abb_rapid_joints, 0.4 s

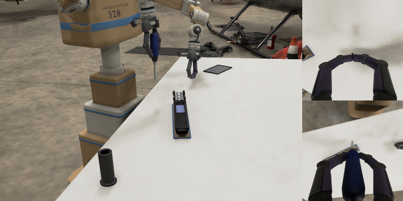R joints 122 24 -114 111 -69 17 85, 389 -191 230, 9 2 -100, 0 100 2, 26, tips 0 -21 145, 0 21 146. L joints 67 23 -82 83 -64 -12 56, 419 95 33, 7 -36 -93, -7 93 -37, 0, tips 0 7 130, 0 -6 130. Torso joints 498. Base. Camera 1108 -1338 558, -51 78 -37, 85 53 -6
T_ROB_R: MoveAbsJ [121.8,24.2,-113.5,111.1,-69.0,16.7,85.3], vmax, fine, tool0;
T_ROB_R: g_MoveTo 26.1;
T_ROB_R: Set_thumb [0.0,-21.3,145.4];
T_ROB_R: Set_index [0.0,21.4,146.3];
T_ROB_L: MoveAbsJ [67.5,23.3,-82.4,82.7,-64.3,-12.0,55.6], vmax, fine, tool0;
T_ROB_L: g_MoveTo 0.0;
T_ROB_L: Set_thumb [0.0,6.5,129.6];
T_ROB_L: Set_index [0.0,-6.4,130.1];
Set_torso [497.9];
Set_base [0.0,0.0,0.0];

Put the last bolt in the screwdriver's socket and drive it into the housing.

T_ROB_R: MoveAbsJ [121.3,25.3,-113.1,111.2,-68.0,16.5,84.5], vmax, fine, tool0;
T_ROB_R: g_MoveTo 11.2;
T_ROB_R: Set_thumb [0.0,-5.5,139.4];
T_ROB_R: Set_index [0.0,-2.6,136.4];
T_ROB_L: MoveAbsJ [56.0,27.8,-72.2,87.2,-56.7,-12.1,77.6], vmax, fine, tool0;
T_ROB_L: Set_thumb [0.0,5.5,128.8];
T_ROB_L: Set_index [0.0,-0.4,125.1];
Set_base [0.0,0.1,0.0];
